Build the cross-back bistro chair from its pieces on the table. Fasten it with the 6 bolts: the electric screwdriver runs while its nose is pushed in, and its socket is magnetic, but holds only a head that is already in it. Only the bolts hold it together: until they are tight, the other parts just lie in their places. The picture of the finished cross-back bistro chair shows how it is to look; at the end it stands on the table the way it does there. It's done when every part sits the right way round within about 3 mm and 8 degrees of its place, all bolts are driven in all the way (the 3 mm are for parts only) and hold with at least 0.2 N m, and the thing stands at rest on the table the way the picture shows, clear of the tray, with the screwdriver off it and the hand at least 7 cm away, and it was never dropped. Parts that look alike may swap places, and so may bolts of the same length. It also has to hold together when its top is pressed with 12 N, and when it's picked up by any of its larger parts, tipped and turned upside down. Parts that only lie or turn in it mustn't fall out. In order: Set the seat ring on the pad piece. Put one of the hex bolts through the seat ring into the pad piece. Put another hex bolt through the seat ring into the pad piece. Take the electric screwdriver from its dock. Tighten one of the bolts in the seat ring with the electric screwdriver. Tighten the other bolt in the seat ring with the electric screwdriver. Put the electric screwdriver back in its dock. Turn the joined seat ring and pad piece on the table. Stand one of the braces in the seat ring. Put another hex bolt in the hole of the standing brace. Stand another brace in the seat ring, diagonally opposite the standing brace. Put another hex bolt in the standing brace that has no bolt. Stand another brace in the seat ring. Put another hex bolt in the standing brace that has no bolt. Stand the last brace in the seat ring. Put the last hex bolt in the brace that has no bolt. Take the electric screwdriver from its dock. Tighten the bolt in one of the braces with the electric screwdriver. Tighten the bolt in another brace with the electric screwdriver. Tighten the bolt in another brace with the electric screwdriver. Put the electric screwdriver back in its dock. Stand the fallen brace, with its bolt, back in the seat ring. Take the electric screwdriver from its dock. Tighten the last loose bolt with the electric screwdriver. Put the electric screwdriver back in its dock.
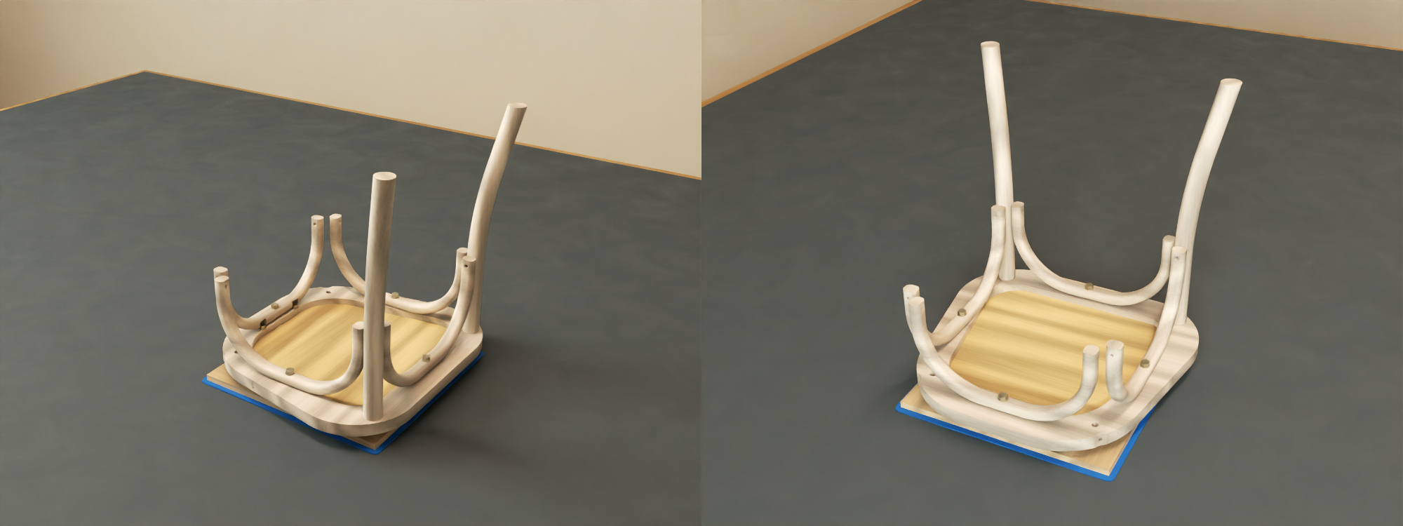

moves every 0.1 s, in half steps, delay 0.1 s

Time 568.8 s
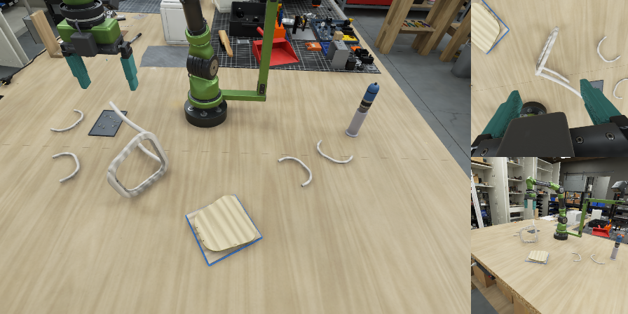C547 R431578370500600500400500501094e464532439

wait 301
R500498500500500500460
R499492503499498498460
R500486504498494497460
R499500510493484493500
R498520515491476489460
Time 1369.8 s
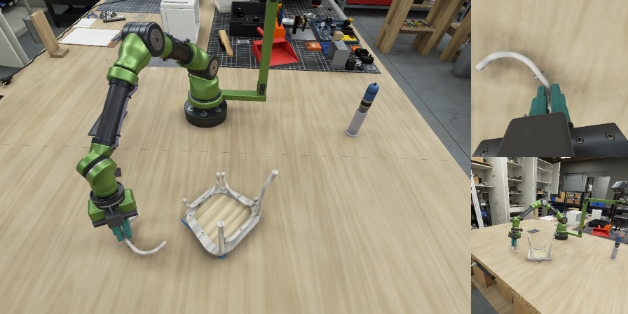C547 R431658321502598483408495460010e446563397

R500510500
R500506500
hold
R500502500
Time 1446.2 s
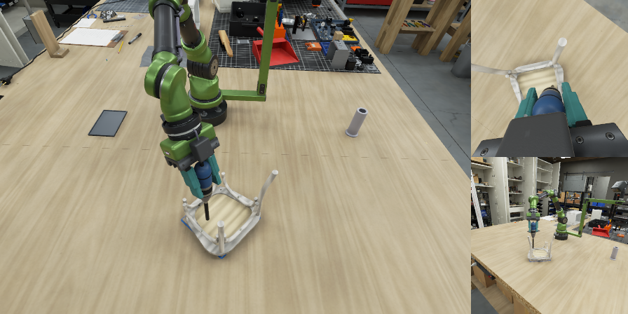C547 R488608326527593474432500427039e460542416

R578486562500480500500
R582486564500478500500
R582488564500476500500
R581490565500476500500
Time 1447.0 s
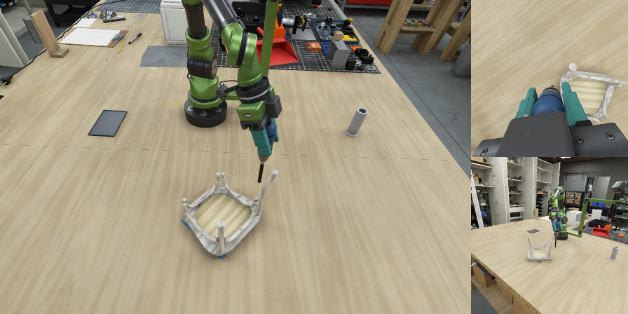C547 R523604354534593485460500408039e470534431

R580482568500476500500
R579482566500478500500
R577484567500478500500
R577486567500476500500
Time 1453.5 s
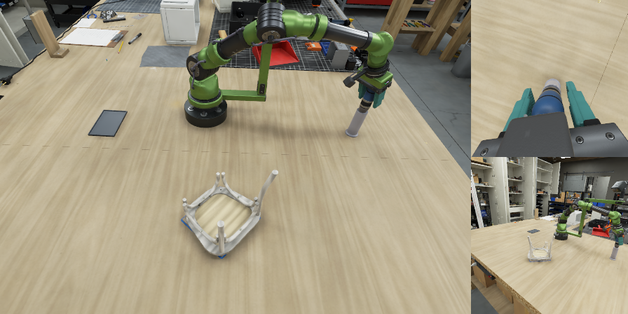C547 R617625434533593518549500413052e522560419

R498462501
R499442503
R500430504
R501432502
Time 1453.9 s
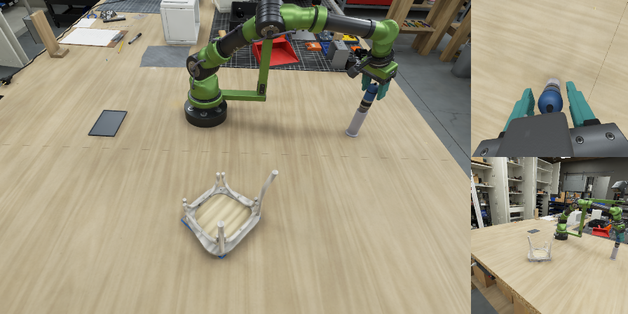C547 R617615434533593518549500413052e521558421

R499444498
R499458498
R501472497
R502486499
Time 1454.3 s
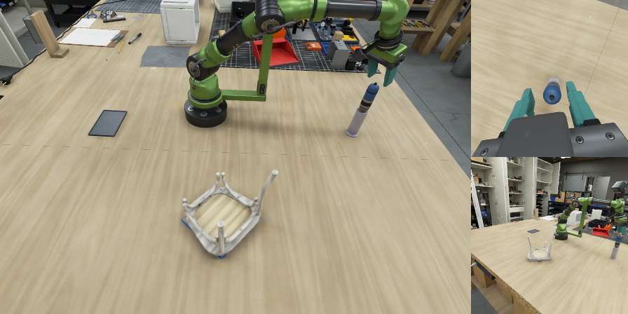C547 R617604434533593518549500413052e521555424

R500494500
hold
hold
hold
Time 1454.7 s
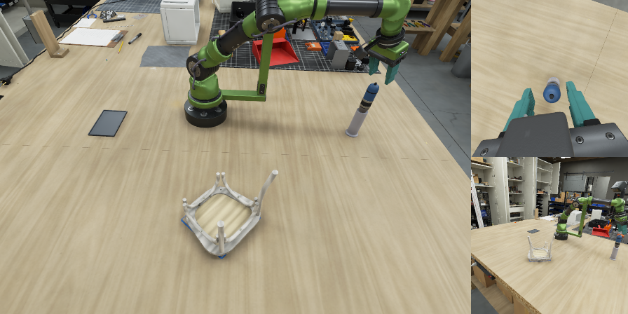C547 R617602434533593518549500413052e521555425

hold
hold
hold
hold
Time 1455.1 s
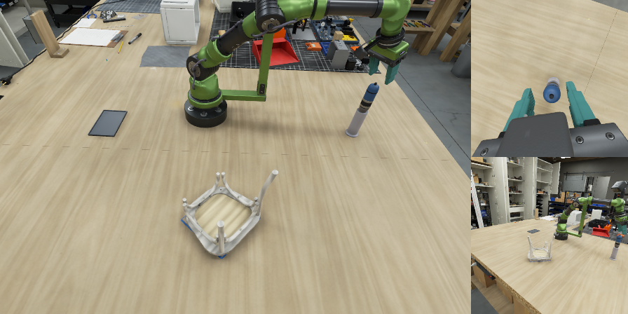C547 R617602434533593518549500413052e521555425

hold
hold
hold
hold
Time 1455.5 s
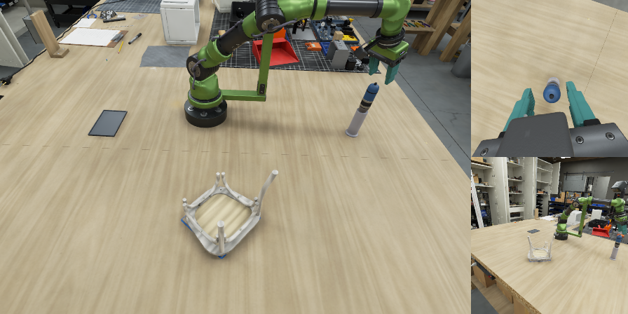C547 R617602434533593518549500413052e521555425

done
